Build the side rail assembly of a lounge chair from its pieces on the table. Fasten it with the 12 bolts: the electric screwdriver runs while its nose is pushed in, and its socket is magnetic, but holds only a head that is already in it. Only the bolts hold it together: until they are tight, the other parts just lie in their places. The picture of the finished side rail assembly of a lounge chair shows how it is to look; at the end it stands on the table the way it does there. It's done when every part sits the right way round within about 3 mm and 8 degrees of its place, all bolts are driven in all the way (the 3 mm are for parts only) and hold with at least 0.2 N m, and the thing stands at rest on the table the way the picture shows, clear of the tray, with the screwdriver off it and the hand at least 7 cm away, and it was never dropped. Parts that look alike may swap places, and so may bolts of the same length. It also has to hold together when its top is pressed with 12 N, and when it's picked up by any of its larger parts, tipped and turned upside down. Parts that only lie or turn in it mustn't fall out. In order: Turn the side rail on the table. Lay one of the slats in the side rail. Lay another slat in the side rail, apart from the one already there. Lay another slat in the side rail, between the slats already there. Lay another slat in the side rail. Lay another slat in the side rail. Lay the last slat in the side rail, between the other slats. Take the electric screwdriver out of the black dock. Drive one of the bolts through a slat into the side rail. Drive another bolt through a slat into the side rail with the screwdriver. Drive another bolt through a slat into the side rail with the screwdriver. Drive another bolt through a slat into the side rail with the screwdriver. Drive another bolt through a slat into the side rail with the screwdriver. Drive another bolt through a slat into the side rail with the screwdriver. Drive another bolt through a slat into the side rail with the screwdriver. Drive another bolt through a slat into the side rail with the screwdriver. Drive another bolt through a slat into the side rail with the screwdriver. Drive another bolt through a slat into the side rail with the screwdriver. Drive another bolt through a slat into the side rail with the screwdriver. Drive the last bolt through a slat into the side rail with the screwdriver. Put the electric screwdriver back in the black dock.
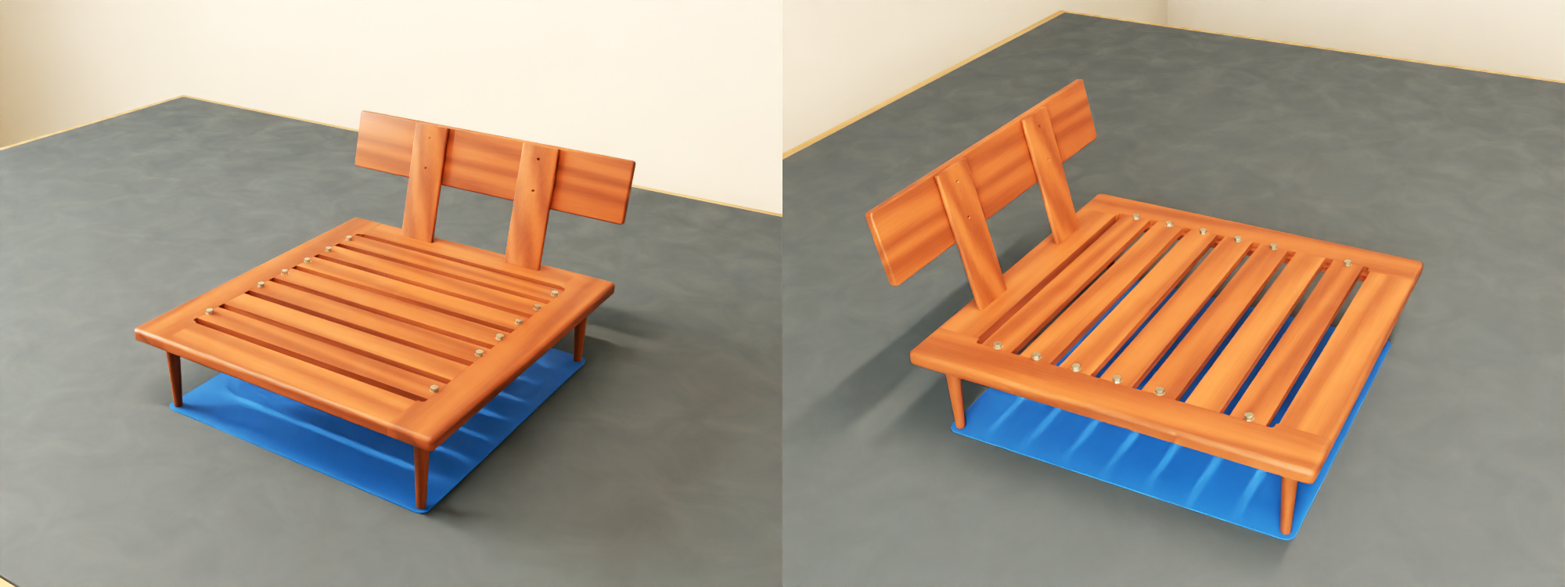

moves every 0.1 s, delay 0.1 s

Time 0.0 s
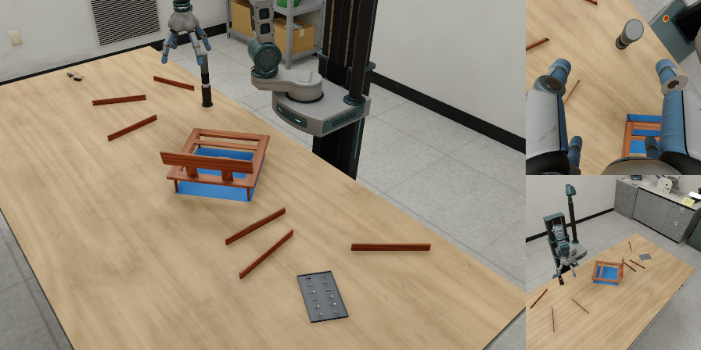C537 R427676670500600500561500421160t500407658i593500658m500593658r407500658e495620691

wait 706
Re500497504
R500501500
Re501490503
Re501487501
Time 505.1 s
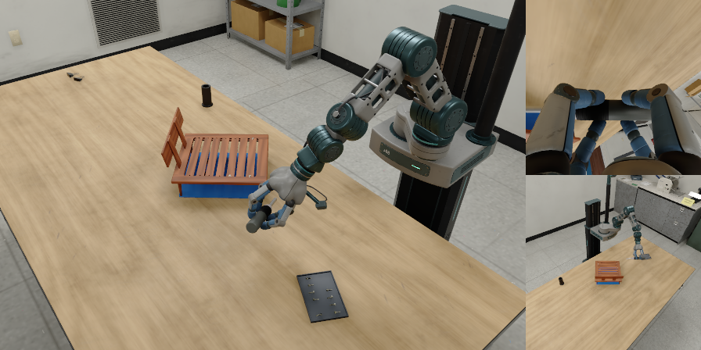C537 R497712482444582489426444463042t500469656i530500657m500530657r470500656e581611515

R536515467508472490500t501518492i459510475m510458472r530511484
R538513470508472490500t501518492i459510475m510458472r530511484e502504492
R538511473507472491500t501518492i459510475m510458472r530511484
R538509475506471492500t501518492i459510475m510458472r530511484
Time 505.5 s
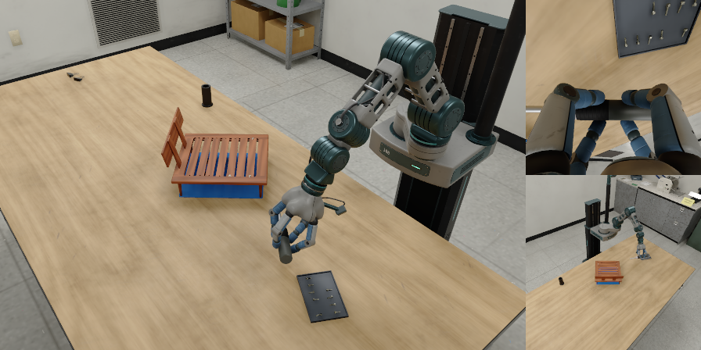C537 R515720466466592480444463426042t500469656i530500657m500530657r470500656e581612511

R537507479505471492500t501518492i459510475m510458472r530511484
R537505481505471492500t501518492i459510475m510458472r530511484
R538504482504470493500t501518492i459510475m510458472r530511484
R539503483504470493500t501518492i459510475m510458472r530511484
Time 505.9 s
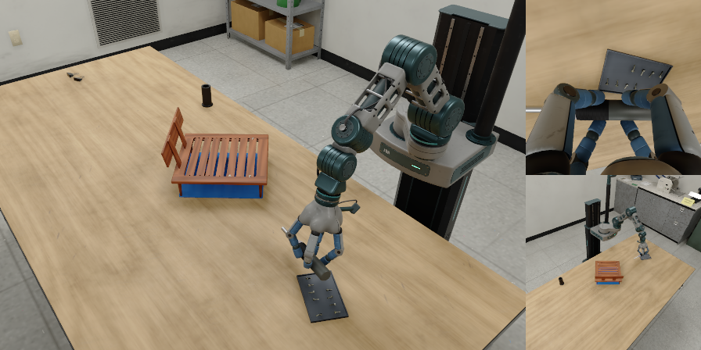C537 R531723457486596477478474406042t500469656i530500657m500530657r470500656e580613508

R538501486503470493500t501518492i459510475m510458472r530511484
R537500489503470494500t501518492i459510475m510458472r530511484
R536499491502470494500t501518492i459510475m510458472r530511484
R536499492502470494500t501518492i459510475m510458472r530511484
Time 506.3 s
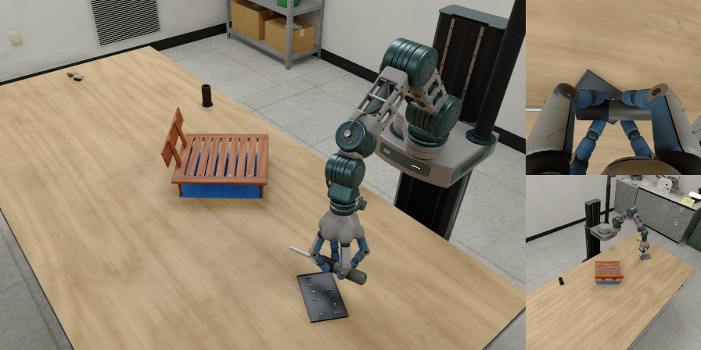C537 R545724452503598479513479403042t500469656i530500657m500530657r470500656e580614506

R534499495501471494500t501518492i459510475m510458472r530511484
R532499496500472494500t501518492i459510475m510458472r530511484
R528500499500474495500t501518492i459510475m510458472r530511484
R523503501500477496500t501518492i459510475m510458472r530511484
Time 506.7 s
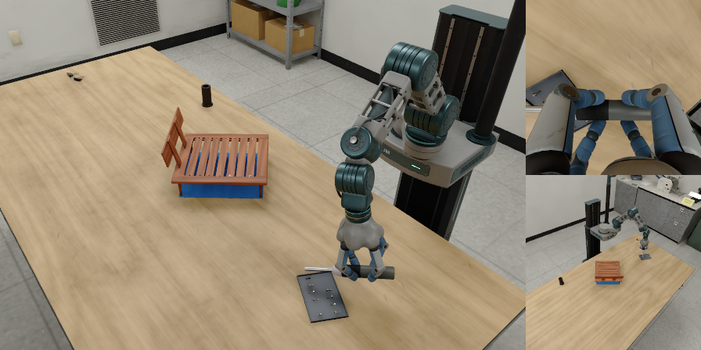C537 R561724449519597485551477417042t500469656i530500657m500530657r470500656e580615503

R515509501500484497500t501518492i459510475m510458472r530511484
R507514500500492498500t501518492i459510475m510458472r530511484
R501515500t501518492i459510475m510458472r530511484
R498511500500499500500t501518492i459510475m510458472r530511484
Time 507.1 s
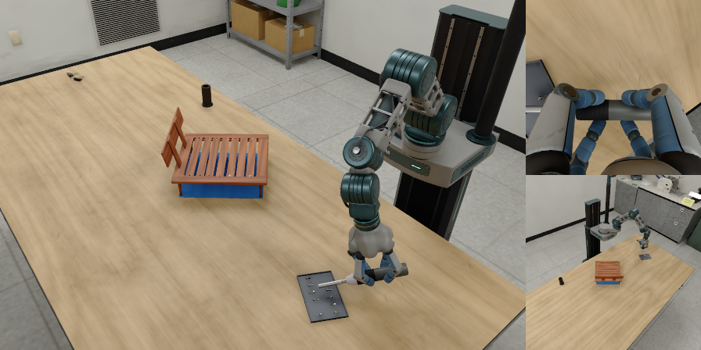C537 R568729450527596491569474432042t500469656i530500657m500530657r470500656e578619499

R498507500t501518492i459510475m510458472r530511484
R498505500t501518492i459510475m510458472r530511484
R498503500t501518492i459510475m510458472r530511484
Rt501518493i459510475m510458472r530511484
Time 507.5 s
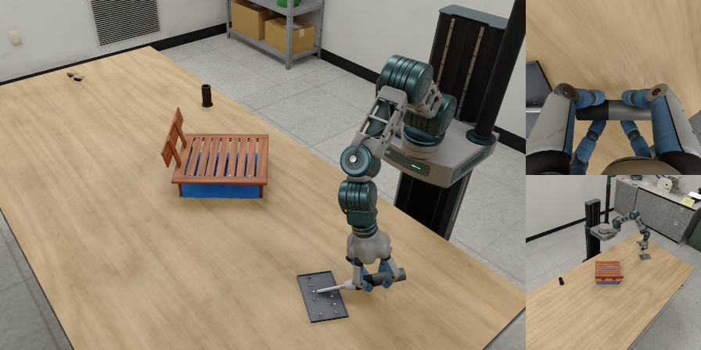C537 R567732450527596491569474432042t500469656i530500657m500530657r470500656e577620498

Rt501518493i459510475m510458472r530511484
Rt501518493i459510475m510458472r530511484
Rt501518493i459510475m510458472r530511484
Rt501518493i459510475m510458472r530511484
Rt501518492i459510475m510458472r530511484
Rt501518492i459510475m510458472r530511484
Rt501518493i459510475m510458472r530511484
Rt501518493i459510475m510458472r530511484
Rt501518493i459510475m510458472r530511484
Rt501518493i459510475m510458472r530511484
Rt501518493i459510475m510458472r530511484
Rt501518493i459510475m510458472r530511484
Rt501518492i459510475m510458472r530511484
Rt501518492i459510475m510458472r530511484
Rt501518493i459510475m510458472r530511484
Rt501518493i459510475m510458472r530511484
Rt501518493i459510475m510458472r530511484
Rt501518493i459510475m510458472r530511484
Rt501518492i459510474m510458472r530511484
Rt501518492i459510474m510458472r530511484
Rt501518493i459510475m510458472r530511484
Rt501518493i459510475m510458472r530511484
Rt501518493i459510475m510458472r530511484
Rt501518492i459510474m510458472r530511484
Rt501518492i459510474m510458472r530511484
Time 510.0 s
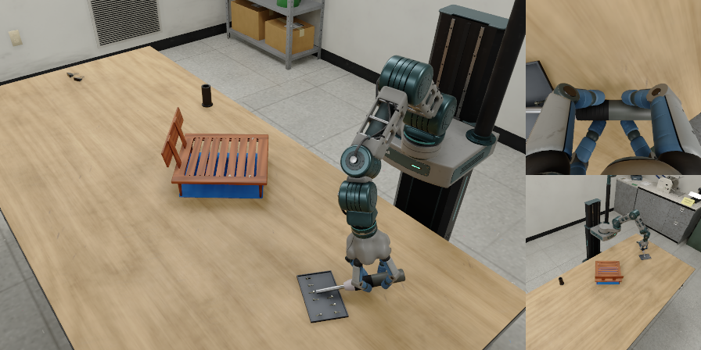C537 R567733450526596491569475432042t500469656i530500657m500530657r470500656e577620498

Rt501518492i459510474m510458472r530511484
R499499500t501518493i459510475m510458472r530511484
R498499501t501518493i459510475m510458472r530511484
R497499501t501518493i459510475m510458472r530511484
R497500500t501518492i459510474m510458472r530511484
R497500499t501518492i459510474m510458472r530511484
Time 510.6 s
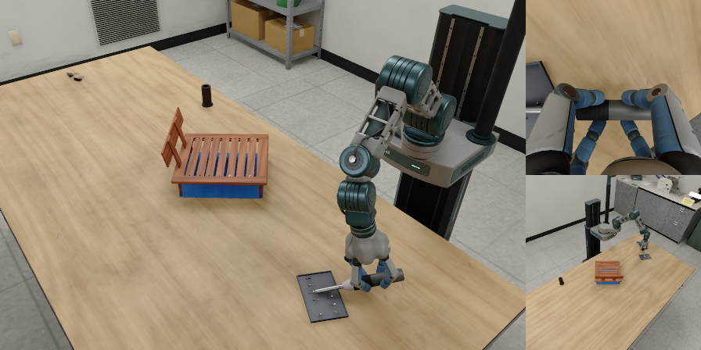C537 R566733450526596491569475432042t500469656i530500657m500530657r470500656e577620498

R497500500t501518492i459510474m510458472r530511484
R497500501t501518493i459510475m510458472r530511484
R497500501t501518493i459510475m510458472r530511484
R497499500t501518493i459510475m510458472r530511484
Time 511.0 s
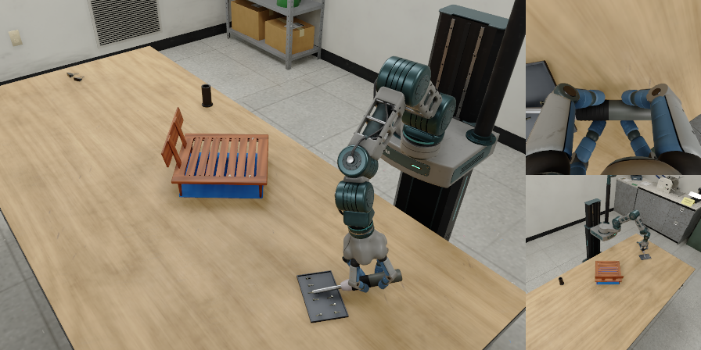C537 R564733450526596491569475432042t500469656i531500657m500530657r470500656e576621498

R496499500t501518492i459510474m510458472r530511484
R495499500t501518492i459510474m510458472r530511484
R494499499t501518492i459510474m510458472r530511484
R495499499t501518493i459510475m510458472r530511484
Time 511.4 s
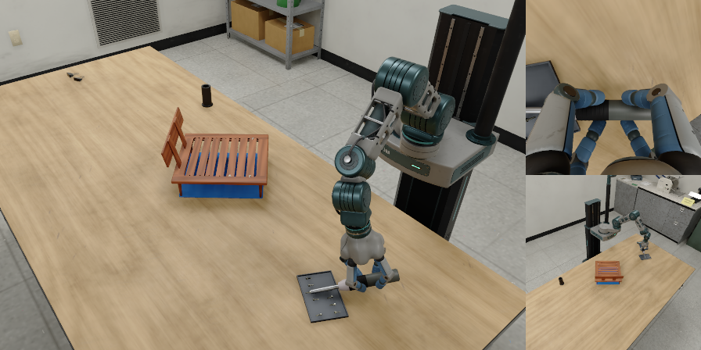C537 R563733449526596491569475432042t500469656i530500657m500530657r470500656e575621498

R496499500t501518493i459510475m510458472r530511484
Rt501518492i459510474m510458472r530511484
R498500500t501518492i459510474m510458472r530511484
Rt501518492i459510474m510458472r530511484
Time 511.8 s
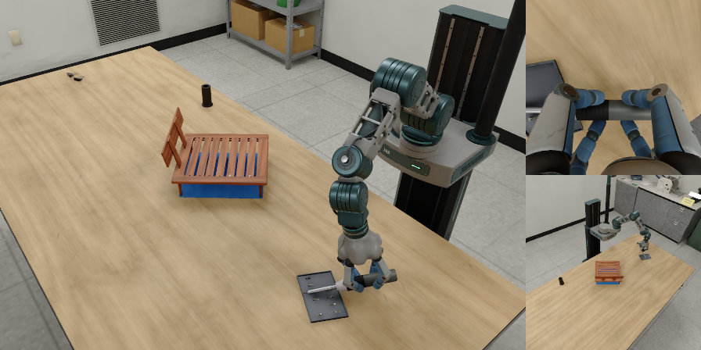C537 R562733449526596491569475432042t500469656i530500657m500530657r470500656e574622499

R499500501t501518492i459510474m510458472r530511484
R499500502498501499500t501518493i459510475m510458472r530511484
R499500502494502499500t501518493i459510475m510458472r530511484e500498507
R499499501498501499500t501518493i459510475m510458472r530511485
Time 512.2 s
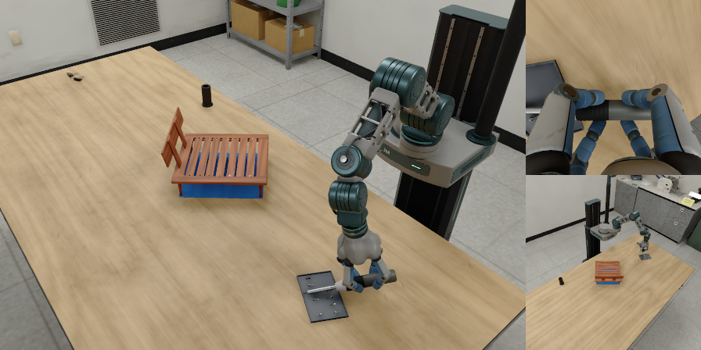C537 R561733449526596489569473432042t500469656i531500657m500530657r470500656e574622499

R500499499508498500500t501518493i459510475m510458472r530511485
R500500498510497500500t501518492i459510474m510458472r530511484
R500500499503500500500t501518492i459510474m510458472r530511484
R501499501497501499500t501518492i459510474m510458472r530511484
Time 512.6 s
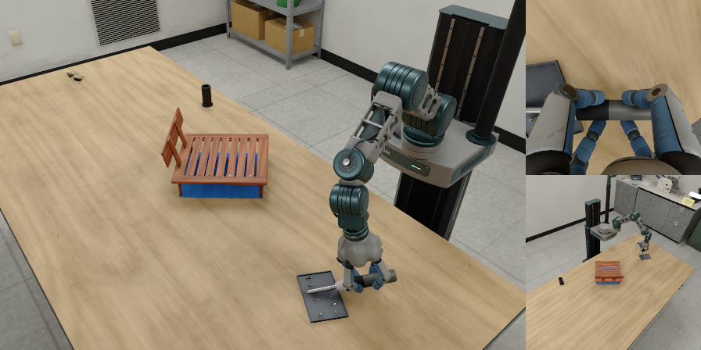C537 R561733449526597495570478432042t500469656i531500657m500530657r470500656e575623497

R501498501t501518493i459510475m510458472r530511485
R501496500t501518493i459510475m510458472r530511485
R501495500t501518492i459510474m510458472r530511484
R501494500t501518492i459510474m510458472r530511484
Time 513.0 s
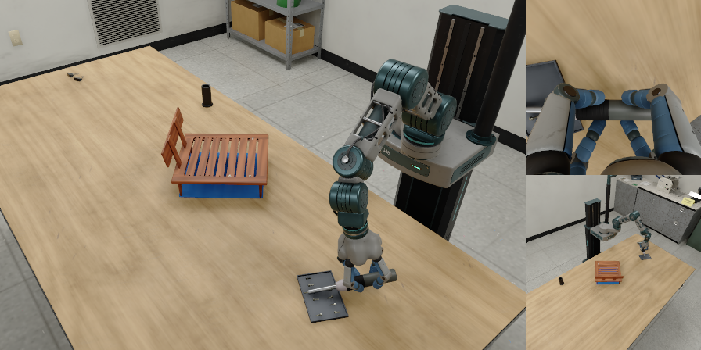C537 R562732449527596493569476432042t500469656i530500657m500530657r470500656e575622498

R500493500t501518492i459510474m510458472r530511484
Rt501518492i459510474m510458472r530511484
R499497500t501518492i459510474m510458472r530511484
Rt501518492i459510474m510458472r530511484
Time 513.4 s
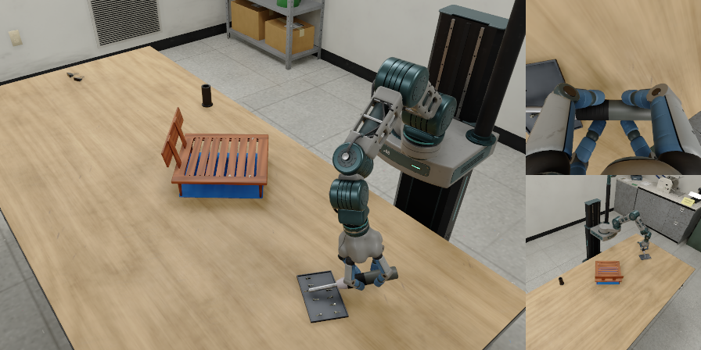C537 R562730449527596493569475432042t500469656i530500657m500530657r470500656e575622499

Rt501518492i459510474m510458472r530511484
Rt501518492i459510474m510458472r530511484
Rt501518492i459510474m510458472r530511484
Rt501518492i459510474m510458472r530511484
Rt501518492i459510474m510458472r530511484
Rt501518492i459510474m510458472r530511484
Rt501518492i459510474m510458472r530511484
Rt501518492i459510474m510458472r530511484
Rt501518492i459510474m510458472r530511484
Rt501518492i459510474m510458472r530511484
Rt501518492i459510474m510458472r530511484
Rt501518492i459510474m510458472r530511484
Rt501518492i459510474m510458472r530511484
Rt501518492i459510474m510458472r530511484
Rt501518492i459510474m510458472r530511484
Rt501518492i459510474m510458472r530511484
Rt501518492i459510474m510458472r530511484
Rt501518492i459510474m510458472r530511484
Rt501518492i459510474m510458472r530511484
Rt501518492i459510474m510458472r530511484
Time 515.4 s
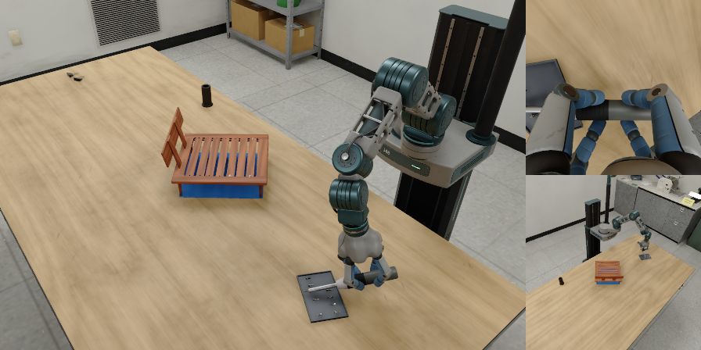C537 R562730449527596493569475432042t500469656i530500657m500530657r470500656e575622499

Rt501518492i459510474m510458472r530511484
Rt501518492i459510474m510458472r530511484
Rt501518492i459510474m510458472r530511484
Rt501518492i459510474m510458472r530511484
Rt501518492i459510474m510458472r530511484
Rt501518492i459510474m510458472r530511484
Rt501518492i459510474m510458472r530511484
Rt501518492i459510474m510458472r530511484
Rt501518492i459510474m510458472r530511484
Rt501518492i459510474m510458472r530511484
Rt501518492i459510474m510458472r530511484
Rt501518492i459510474m510458472r530511484
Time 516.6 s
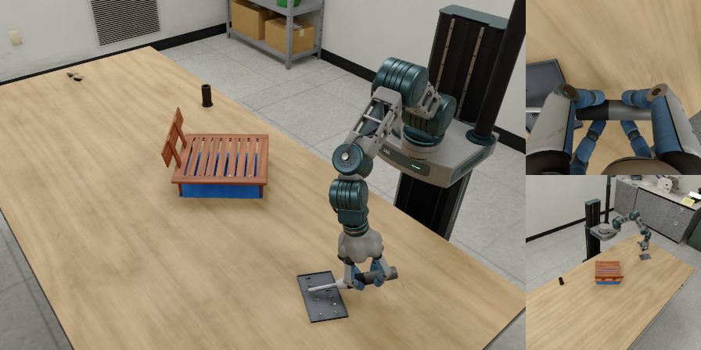C537 R562730449527596493569475432042t500469656i530500657m500530657r470500656e575622499

Rt501518492i459510474m510458472r530511484
Rt501518492i459510474m510458472r530511484
Rt501518492i459510474m510458472r530511484
R500497500t501518492i459510474m510458472r530511484
R499491501500501501500t501518492i459510474m510458472r530511484
R495486501500504501500t501518492i459510474m510458472r530511484
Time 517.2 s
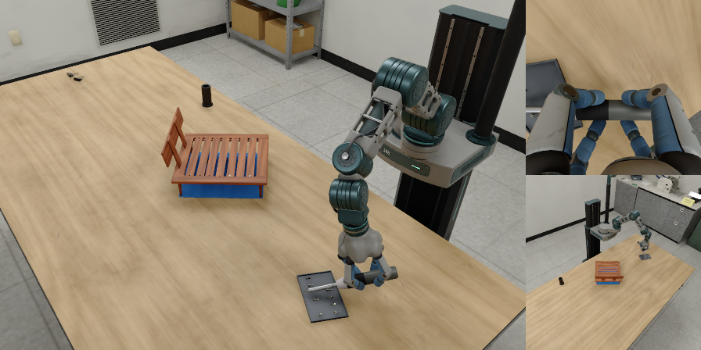C537 R562730449527596493569476432042t500469656i530500657m500530657r470500656e575622499

R486486503501511502500t501518492i459510474m510458472r530511484
R476490505501519504500t501518492i459510474m510458472r530511484
R469493507501525505500t501518492i459510474m510458472r530511484
R465494508500529506500t501518492i459510474m510458472r530511484
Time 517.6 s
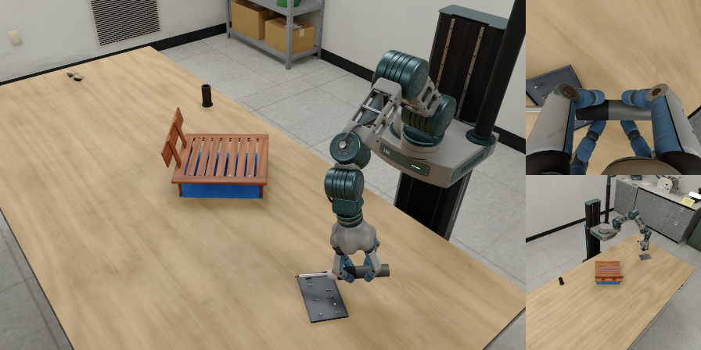C537 R554725450521597489555479419042t500469656i530500657m500530657r470500656e576619502

R460495510500530506500t501518492i459510474m510458472r530511484
R458496513500530507500t501518492i459510474m510458472r530511484
R458495517499531507500t501518492i459510474m510458472r530511484
R460494521499531507500t501518492i459510474m510458472r530511484
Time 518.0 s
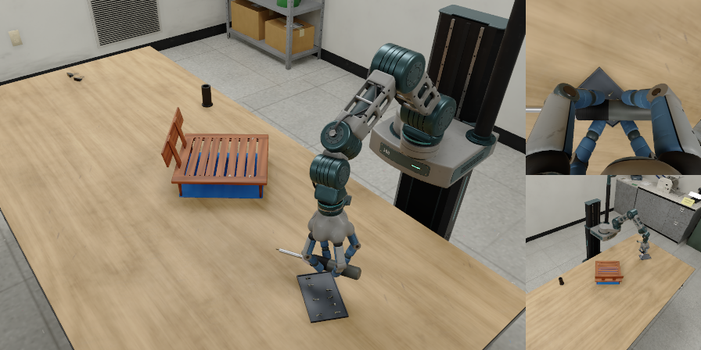C537 R535724456504598482512482402042t500469656i530500657m500530657r470500656e574616507

R460492523499530507500t501518492i459510474m510458472r530511484
R461491525498530508500t501518492i459510474m510458472r530511484
R460490527498530508500t501518492i459510474m510458472r530511484
R460490530498530508500t501518492i459510474m510458472r530511484
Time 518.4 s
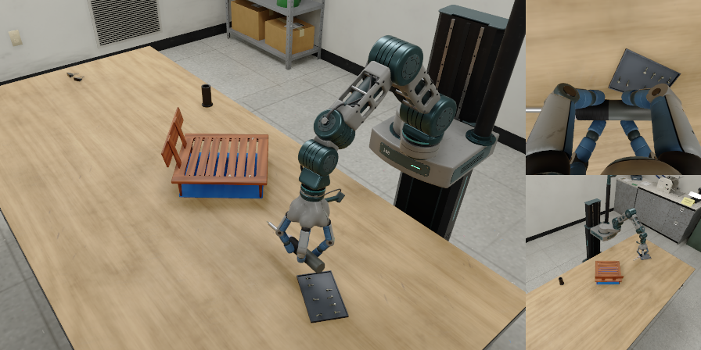C537 R520721465488598482475479405042t500469656i530500657m500530657r470500656e573614511

R459490532497530509500t501518492i459510474m510458472r530511484e501499509
R460488534496529509500t501518492i459510474m510458472r530511484
R463485537496529510500t501518492i459510474m510458472r529511484
R463484540496528510500t501518492i459510474m510458472r529511484
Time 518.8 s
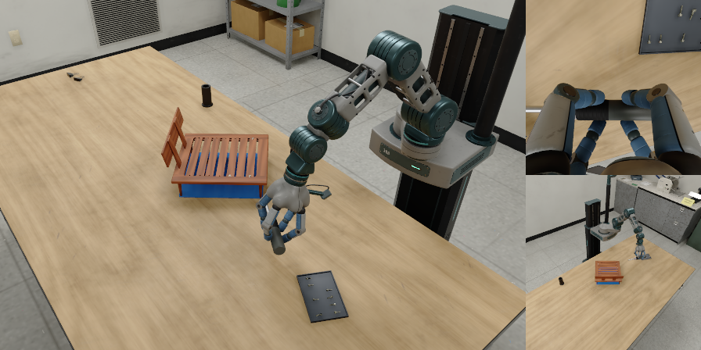C537 R503717479469594486441470425042t500469656i530500657m500530657r470500656e573613515

R465484541496527510500t501518492i459510474m510458472r529511484
R467483542496527510500t501518492i459510474m510458472r529511484
R470484543495526511500t501518492i459510474m510458472r529511484
R472485545495525512500t501518492i459510474m510458472r529511484
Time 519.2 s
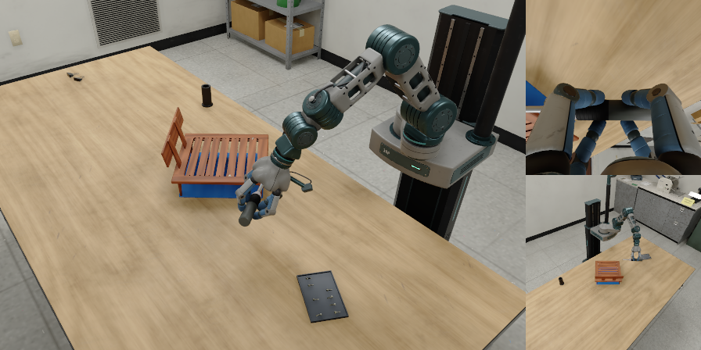C537 R486709499450587498421454460042t500469656i530500657m500530657r470500656e573611521

R475486547495525512500t501518492i459510474m510458472r529511484
R476486548495524513500t501518492i459510474m510458472r529511484
R479485549494523514500t501518492i459510474m510458472r529511484
R482485549494523514500t501518492i459510474m510458472r529511484
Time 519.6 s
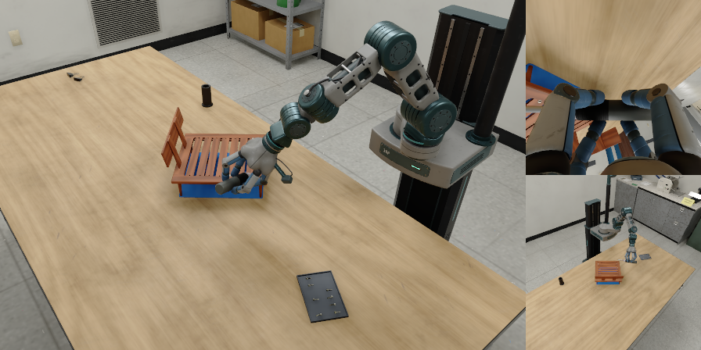C537 R476704517438578509422439489042t500469656i530500657m500530657r470500656e572610524

R484484548494522515500t501518492i459510474m510458472r529511484e501503506
R486483548494521515500t501518492i459510474m510458472r529511484
R489480549494520516500t501518492i459510474m510458472r529511484
R490477551494519517500t501518492i459510474m510458472r529511484
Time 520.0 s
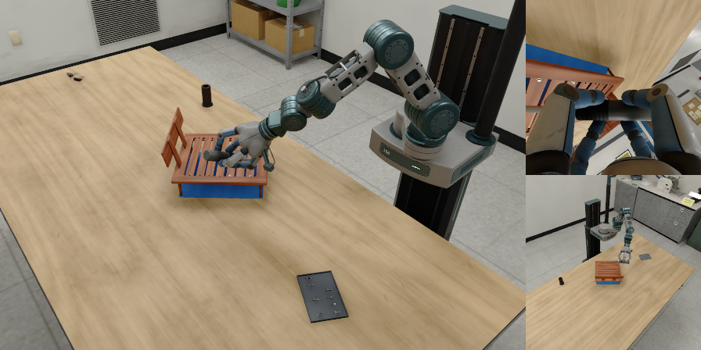C537 R469696540427563526441422521042t500469656i530500657m500530657r470500656e572611528

R492476550494518518500t501518492i459510474m510458472r529511484
R494476550494518518500t501518492i459510474m510458472r529511484
R496480551494517519500t501518492i459510474m510458472r529511484
R498483552493515521500t501518492i459510474m510458472r529511484
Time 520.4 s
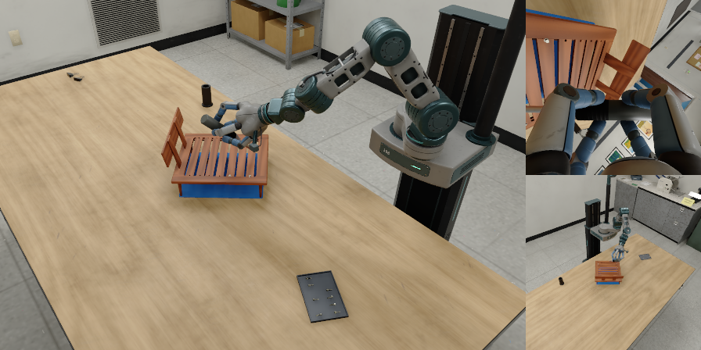C537 R466686562421546540471413541042t500469656i530500657m500530657r470500656e571611532

R503486552493514522500t501518492i459510474m510458472r529511484
R507486552493513523500t501518492i459510474m510458472r529511484
R510489552493512525500t501518492i459510474m510458472r529511484
R513492552493510525500t501518492i459510474m510458472r529511484
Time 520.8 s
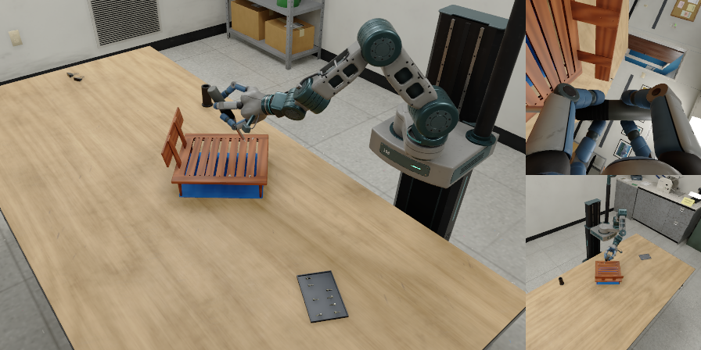C537 R468680585418523552510416553042t500469656i530500657m500530657r470500656e568615538

R514497546494507524500t501518492i459510474m510458472r529511484e491522517
R514501537495504521500t501518492i459510474m510458472r529511484
R511510524496502515500t501518493i459510475m510458473r529511485
R507513513498500509500t501518493i459510475m510458473r529511485
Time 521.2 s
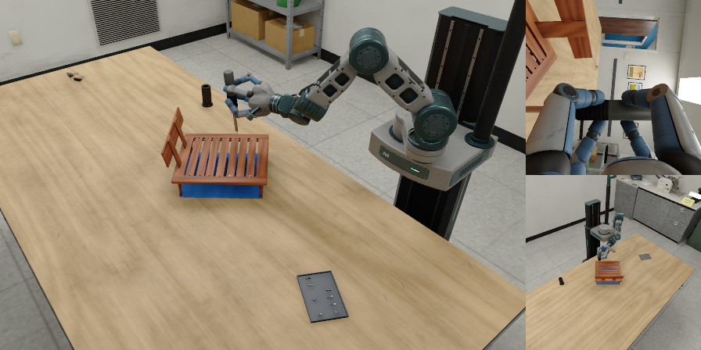C537 R474680600418503557537427558042t500469656i530500657m500530657r470500656e564624545

R503516505499500504500t501518492i459510474m510458472r529511484
R501512500t501518492i459510474m510458472r529511484
Rt501518492i459510474m510458472r529511484
R500501500t501518493i459510475m510458473r529511485
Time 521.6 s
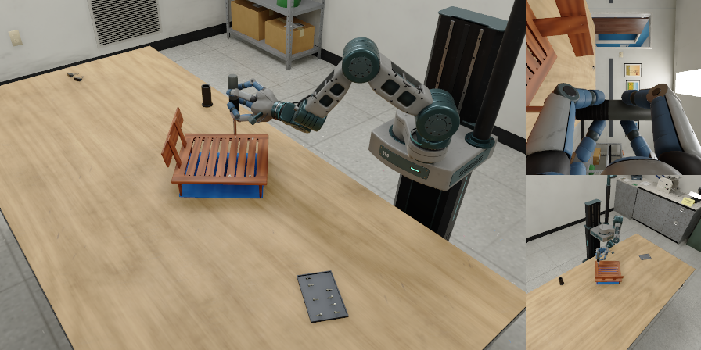C537 R474686601417501556539429559042t500469656i530500657m500530657r470500656e561629545

Rt501518493i459510475m510458473r529511485
Rt501518492i459510474m510458472r529511484
Rt501518492i459510474m510458472r529511485
Rt501518492i459510474m510458472r529511485
Rt501518492i459510474m510458472r529511485
Rt501518492i459510474m510458472r529511484
Rt501518493i459510475m510458473r529511485
Rt501518493i459510475m510458473r529511485
Rt501518492i459510474m510458472r529511485
Rt501518492i459510474m510458472r529511485
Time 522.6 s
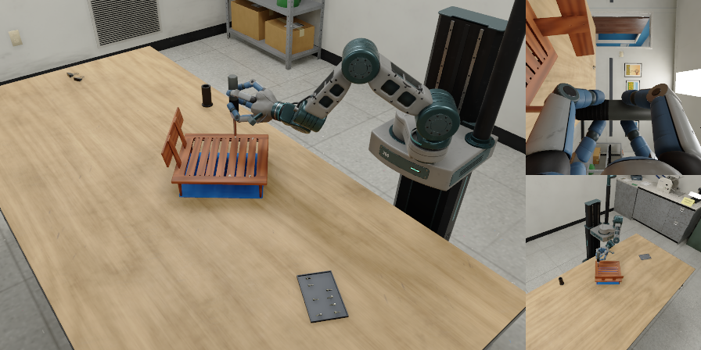C537 R474686602418501557539429558042t500469656i530500657m500530657r470500656e561629545

Rt501518492i459510474m510458472r529511485
Rt501518492i459510474m510458472r529511485
Rt501518492i459510474m510458472r529511485
Rt501518492i459510474m510458472r529511485
Rt501518492i459510474m510458472r529511485
Rt501518492i459510474m510458472r529511485
Rt501518492i459510474m510458472r529511485
Rt501518492i459510474m510458472r529511485
Rt501518492i459510474m510458472r529511485
Rt501518492i459510474m510458472r529511485
Rt501518492i459510474m510458472r529511485
Rt501518492i459510474m510458472r529511485
Rt501518492i459510474m510458472r529511485
Rt501518492i459510474m510458472r529511485
Rt501518492i459510474m510458472r529511485
Rt501518492i459510474m510458472r529511485
Rt501518492i459510474m510458472r529511485
R499500501t501518492i459510474m510458472r529511485
Rt501518492i459510474m510458472r529511485
R499500500t501518492i459510474m510458472r529511485
R500500500t501518492i459510474m510458472r529511485
Rt501518492i459510474m510458472r529511485
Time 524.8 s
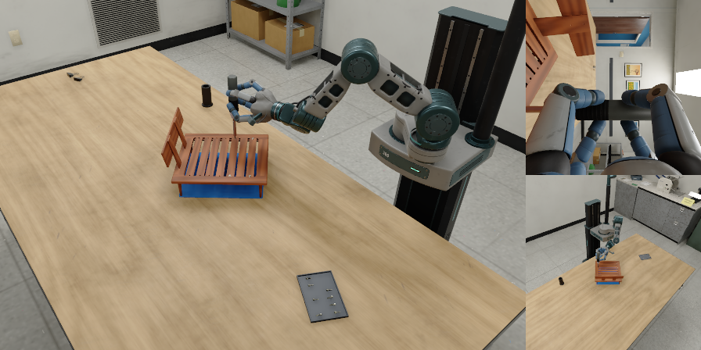C537 R474686602418501557539429558042t500469656i530500657m500530657r470500656e560630545

R500500501t501518492i459510474m510458472r529511485
Rt501518492i459510474m510458472r529511485
R500501500t501518492i459510474m510458472r529511485
R500501500t501518492i459510474m510458472r529511485
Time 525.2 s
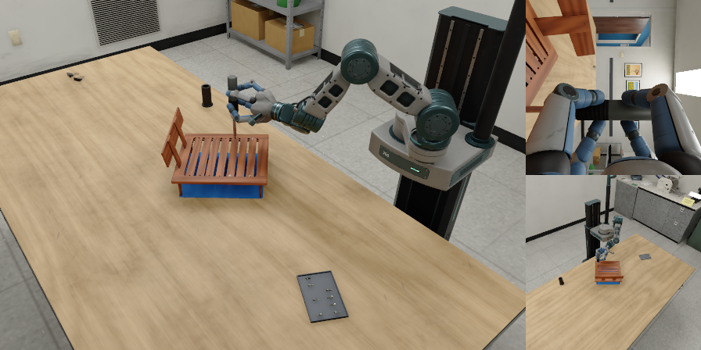C537 R474686602418501557539429558042t500469656i530500657m500530657r470500656e560630546

R500501500t501518492i459510474m510458472r529511485
R500501500t501518492i459510474m510458472r529511485
R500501500t501518492i459510474m510458472r529511485
R499501500t501518492i459510474m510458472r529511485
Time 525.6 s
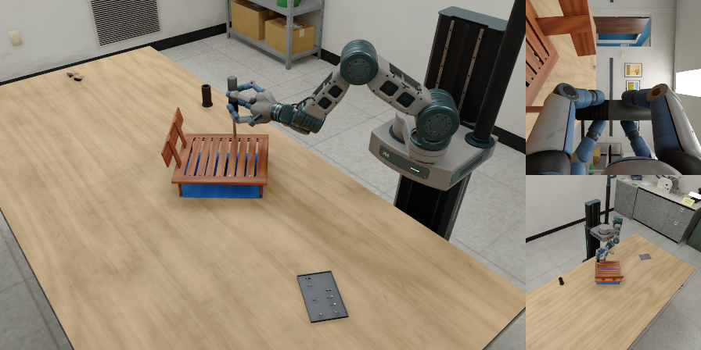C537 R474687602418501557539429558042t500469656i530500657m500530657r470500656e560631546

R500500500t501518492i459510474m510458472r529511485
R502500499t501518492i459510474m510458472r529511485
R502499500t501518492i459510474m510458472r529511485
R501499502t501518492i459510474m510458472r529511485
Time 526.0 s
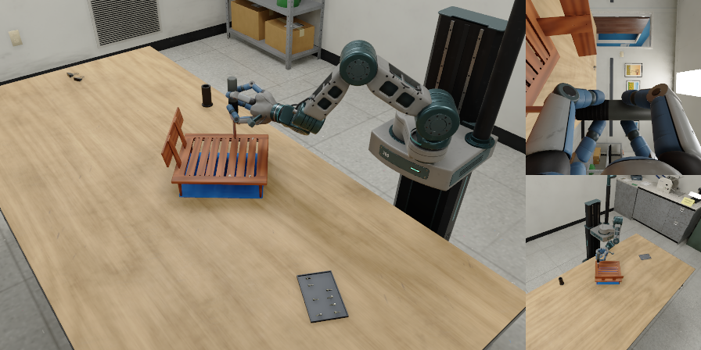C537 R474688602417501556539429559042t500469656i530500657m500530657r470500656e560631546

R499499501t501518492i459510474m510458472r529511485
R499500498t501518492i459510474m510458472r529511485
R501500498t501518492i459510474m510458472r529511485
R502500501t501518492i459510474m510458472r529511485
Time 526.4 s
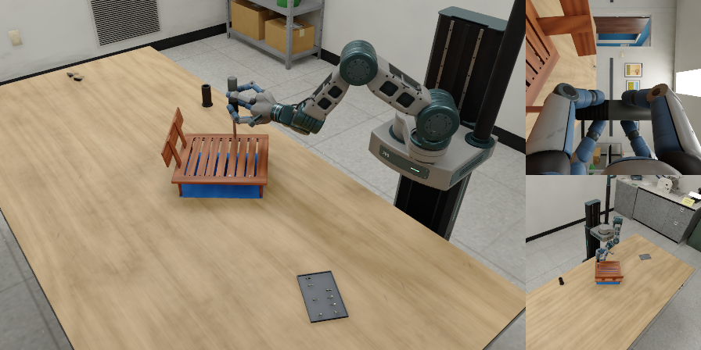C537 R474688602418501557539429558042t500469656i530500657m500530657r470500656e560631545

Rt501518492i459510474m510458472r529511485
R500500501t501518492i459510474m510458472r529511485
R499500499t501518492i459510474m510458472r529511485
R499499499t501518492i459510474m510458472r529511485
